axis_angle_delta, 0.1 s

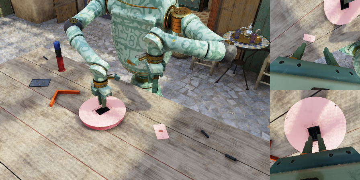R 478 59 77, 0 -1 -100, 23 97 -1, 18. L 410 298 252, 1 0 -100, -70 -71 -1, 62. Base. Camera 1132 703 836, -66 -45 -60, -57 82 1

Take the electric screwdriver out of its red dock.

right rotation: 0.27 0.25 0.93 0.1
left rotation: -0.29 -0.80 -0.52 0.1
base: 0.0 0.0 0.0
